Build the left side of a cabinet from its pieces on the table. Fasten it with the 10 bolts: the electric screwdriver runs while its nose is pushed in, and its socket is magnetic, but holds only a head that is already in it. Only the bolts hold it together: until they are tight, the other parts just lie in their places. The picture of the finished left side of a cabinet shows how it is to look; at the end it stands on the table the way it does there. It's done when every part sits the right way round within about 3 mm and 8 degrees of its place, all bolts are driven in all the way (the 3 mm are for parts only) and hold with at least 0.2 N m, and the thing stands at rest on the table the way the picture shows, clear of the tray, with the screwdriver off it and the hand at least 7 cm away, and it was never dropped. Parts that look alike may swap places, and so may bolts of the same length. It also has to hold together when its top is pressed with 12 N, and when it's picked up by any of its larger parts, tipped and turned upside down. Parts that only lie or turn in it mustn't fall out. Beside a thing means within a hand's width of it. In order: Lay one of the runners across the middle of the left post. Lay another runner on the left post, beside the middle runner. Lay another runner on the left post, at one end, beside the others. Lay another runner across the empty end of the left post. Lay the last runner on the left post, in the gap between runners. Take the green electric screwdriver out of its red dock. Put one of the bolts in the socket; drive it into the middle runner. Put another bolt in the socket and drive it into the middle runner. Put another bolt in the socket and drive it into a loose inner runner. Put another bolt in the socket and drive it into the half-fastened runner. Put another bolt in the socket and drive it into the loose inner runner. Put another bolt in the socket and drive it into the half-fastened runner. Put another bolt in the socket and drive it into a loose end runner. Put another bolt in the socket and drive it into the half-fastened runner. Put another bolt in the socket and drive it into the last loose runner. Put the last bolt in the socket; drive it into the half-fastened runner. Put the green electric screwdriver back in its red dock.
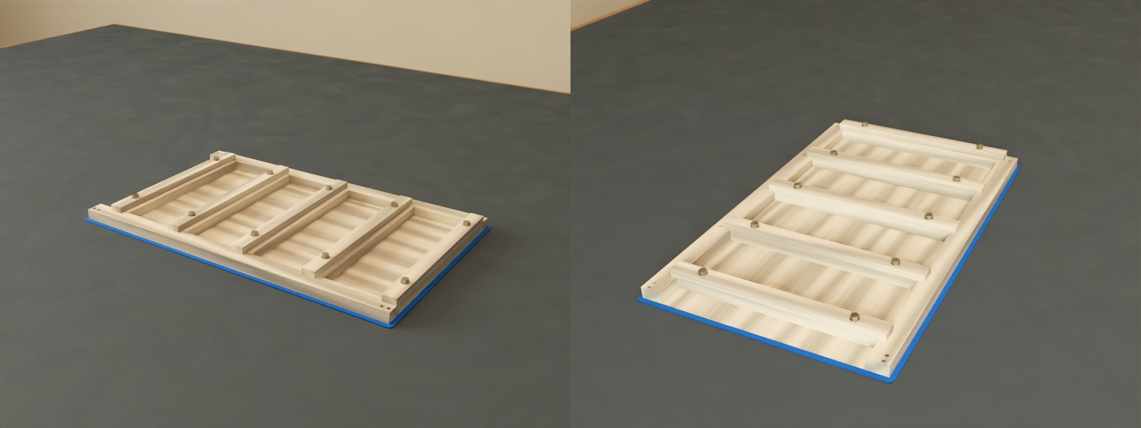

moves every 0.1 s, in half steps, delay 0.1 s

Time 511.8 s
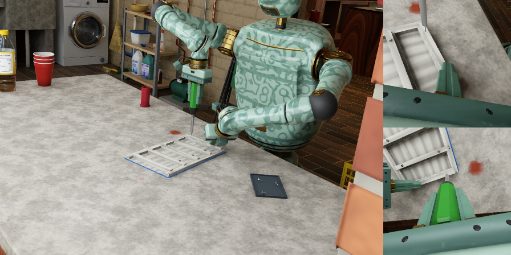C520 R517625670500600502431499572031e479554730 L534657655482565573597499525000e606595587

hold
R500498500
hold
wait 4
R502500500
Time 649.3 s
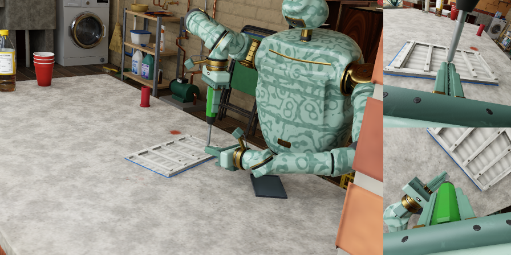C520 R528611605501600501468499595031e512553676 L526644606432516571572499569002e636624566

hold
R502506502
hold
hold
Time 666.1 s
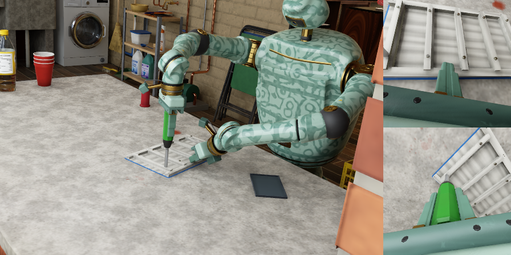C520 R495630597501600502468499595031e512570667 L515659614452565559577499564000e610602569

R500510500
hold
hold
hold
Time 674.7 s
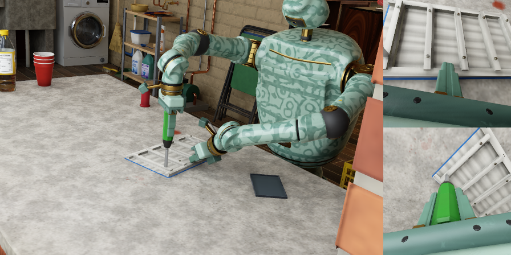C520 R495629597501600502468499595031e512569667 L515659614452565559577499564000e610602569

R502450500
R500434504500506500500
R499440516500518500500
R494456530500538500500 L500498502
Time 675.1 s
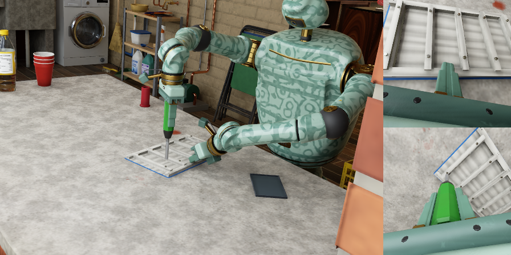C520 R495619597501600502472499596031e513563668 L515659613452565559577499564000e610602569

R489474551502564500500 L500484502
R485488567502584500500 L506468498498502500500
R486490575500592500500 L520456491492504500500
R488490575500592500500 L539456482486506501514
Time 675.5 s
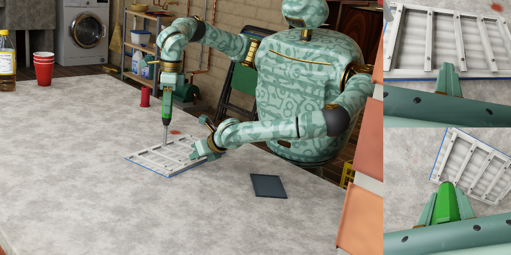C520 R492614609501600501524498597031e505558683 L515654613453566558578500563000e612596567

R486492573500592500500 L562468467480512499508
R486494573502594498500 L578480458476516497497
R486492575502592498500 L582484458474518497500
R484492577502592500500 L586486458474518497504
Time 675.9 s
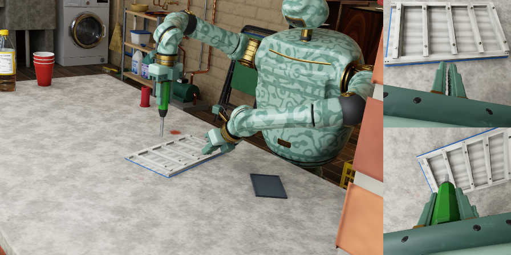C520 R488613625502600500582498557031e499557699 L529647605458575550583510555009e623585560

R484492577500594500500 L588486457474518495500e557446481
R484492575500594500500 L586486456474520495504
R484490575502592500500 L588486455476522495500
R486492573502592500500 L588488457476522493504
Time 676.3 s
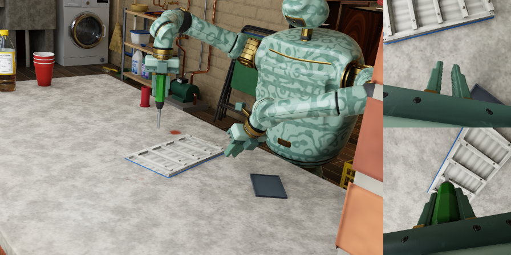C520 R483612642501600499599498489031e496558716 L548644596466585540590518540017e637574556

R484492571502592500500 L586486456476520491500
R484490573502592500500 L584484456476520491504
R488490575502594500500 L584484458478522491500e558462501
R488492573502594500500e509510564 L586486458478524491504
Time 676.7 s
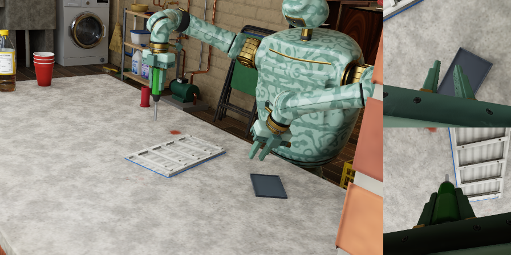C520 R479610659500600499568499426031e496561731 L567641586475593528596519522025e650566556

R486492571502592500500 L588488457477524489500
R488490573502592500500 L590486455477522489504e566488507
R488492573502592500500 L588486455479522489500e568508504
R486492571502592500500 L584484456481524487503e566514507
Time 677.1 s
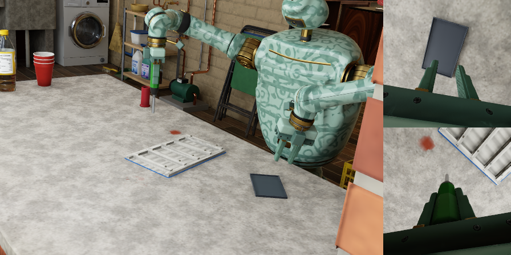C520 R477609675500600499502499400031e499564745 L586638577485598515599514503033e666564557

R486490573502592500500e517520553 L584482456481524487500e565516509
R484492573500592500500 L578486460481520487503
R486490575500592500500 L568488468483518489500e547510512
R484496577502594500500 L555492475489514489500
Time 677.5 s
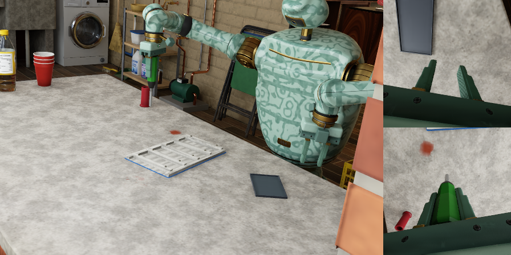C520 R474607691499600499436499423031e503570757 L604634568495600503599505485039e680567560

R482496571504592500500 L539492478491510490500e528518507
R484494571502592500500e520526535 L529492484494508494500
R486492573500592500500 L516496493e510510501
R486490575502592500500 L506496500498500498504
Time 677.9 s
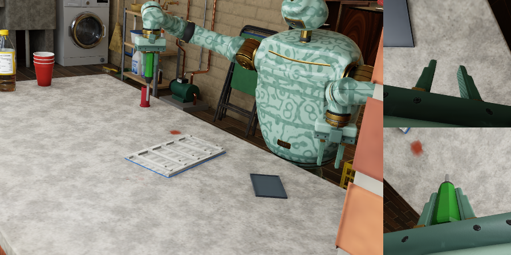C520 R470607707499600501401499484031e507577765 L611633564499600498598500478039e685570561

R484496573502590498500
R483494563502584500500 L500500500500500500497
R489494553502568500500
R492494544502554500500
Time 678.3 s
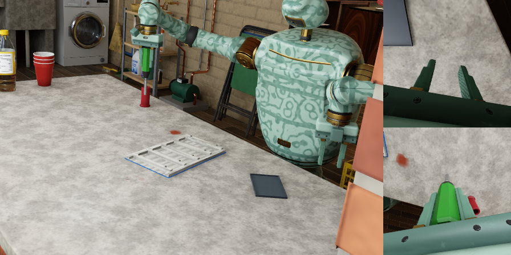C520 R467606721500600501412499548031e511582770 L612633564500600498598499478040e685571561

R492496536500544500500
R493498526500534500500 L500500500
R497496514502518500500
hold
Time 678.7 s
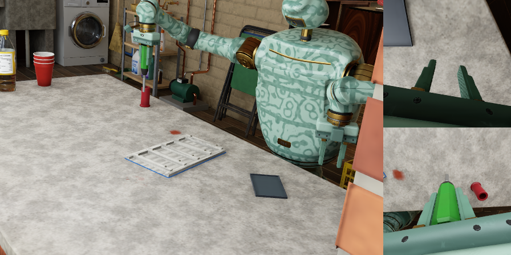C520 R465606728501600501430500572031e512584771 L612633564500600498598499478040e685571561

hold
hold
R502498500
hold
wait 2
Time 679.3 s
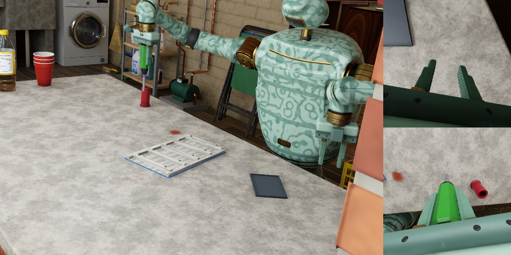C520 R465606728501600502431499572031e512583771 L612633564500600498598499478040e685571561

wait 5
B498496495
B495486485
B491476475
B488469469
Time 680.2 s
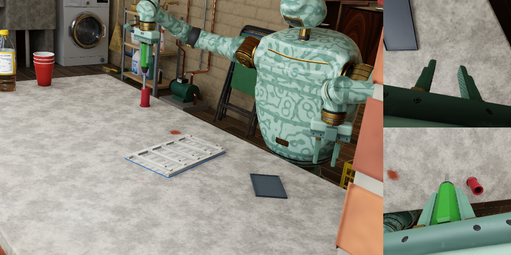C520 R465605741501600502434499575031e513583782 L604633570500600498597500474040e676571565

B488469468
B490475473
B494484483
hold
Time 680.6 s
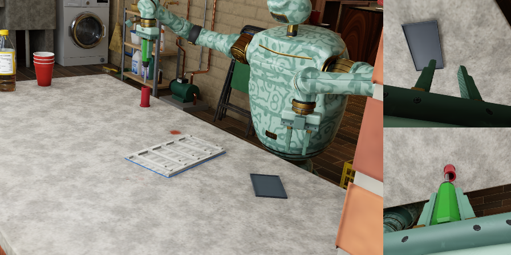C520 R464606766501600501440500580031e516583802 L589633585500600497594499466040e661571572

hold
hold
hold
hold
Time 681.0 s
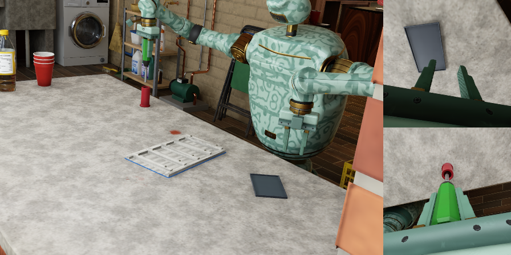C520 R464606766501600502440499580031e516583802 L589633585500600498594499466040e661571572

hold
hold
hold
hold
hold
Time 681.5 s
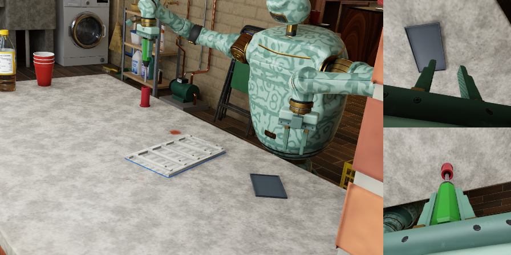C520 R464606765501600502440499580031e516583802 L589633584500600498594499466040e661571572

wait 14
R502502500
R504514502
R506528504
R504538504
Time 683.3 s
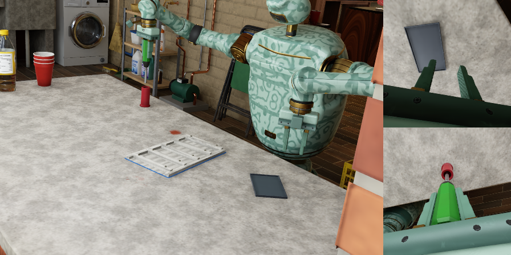C520 R465608766501600502440499580031e517585803 L589633584500600498594499466040e661571572

R504542502498500502500e517514511
R504544500
R504542500
R500544500
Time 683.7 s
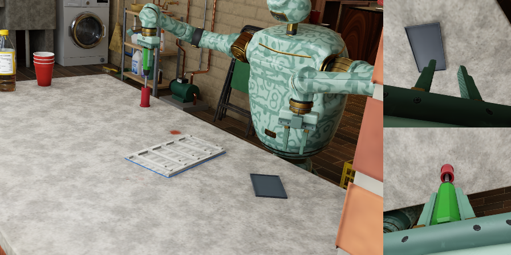C520 R465618766500600501440499580031e520589806 L589633585500600498594499466040e661570572

R500540498e508504506
R500530500 Le500508500
R500522502e504502504
R498520502 Le502504500
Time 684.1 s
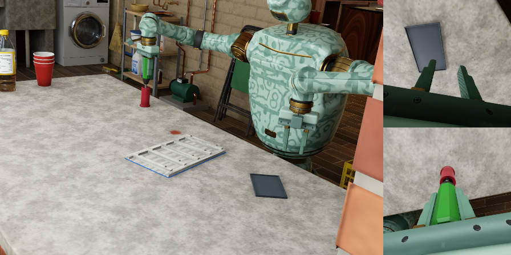C520 R465627766500600501440499580031e521591806 L590633585500600498594499466040e661570572

R502514502e504496502
R504516500 Le500506500
R502510500e502498502
Le500506500
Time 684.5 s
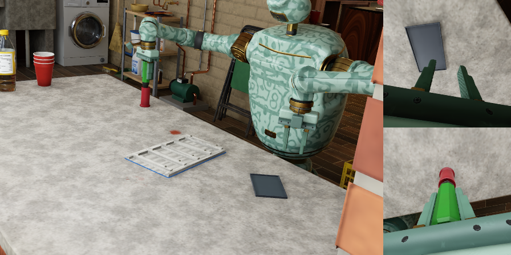C520 R465632766500600502440499580031e522592807 L590633585500600498594499466040e661570572

Re500492500
Le500506498
hold
hold
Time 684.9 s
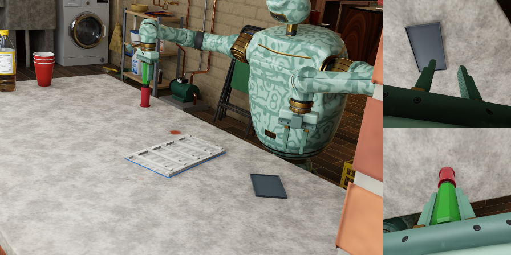C520 R465632766501600501440499580031e522591807 L589633585500600498594499466040e661571572

hold
hold
R500498498498500500525
hold
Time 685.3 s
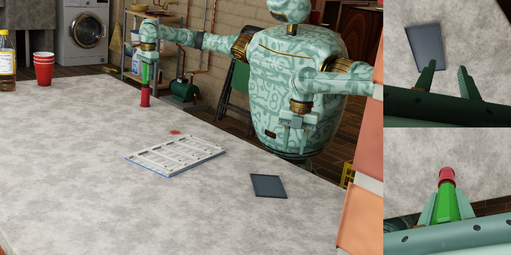C520 R465632766501600502440499580031e522591807 L589633584500600498594499466040e661571572

R500498498500500502500
hold
hold
R500500500
